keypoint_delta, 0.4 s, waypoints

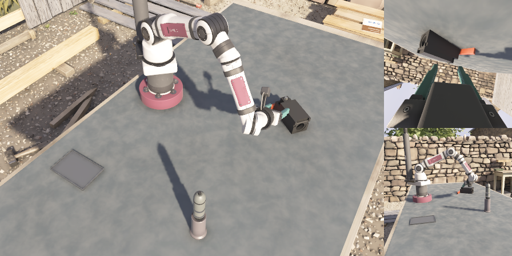R 294 788 826, 51 45 73, -85 15 51, 51. Camera 880, 0 73 68, 100 0 0

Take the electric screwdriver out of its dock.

R450456392468580456443588433
